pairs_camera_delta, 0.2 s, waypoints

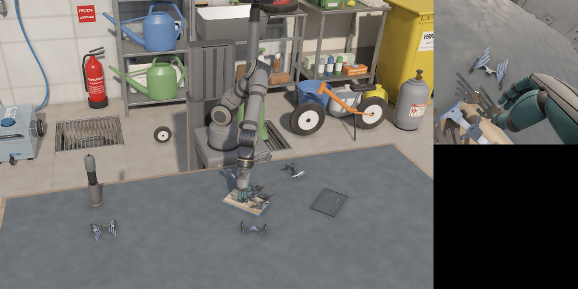R 109 192 1654, 15 77 62, -39 62 -68, 18, tips 13 24 104, 18 54 105, 3 54 105. Base. Camera 1843, 1 -86 -52

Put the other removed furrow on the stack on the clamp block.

position x=-1 y=-3 z=-2 thumb thumb_x=+0 thumb_y=+0 thumb_z=+0 index index_x=+0 index_y=+1 index_z=+0 middle middle_x=+0 middle_y=+0 middle_z=+0 | base forward=+0 left=+0 turn_left=+0.0
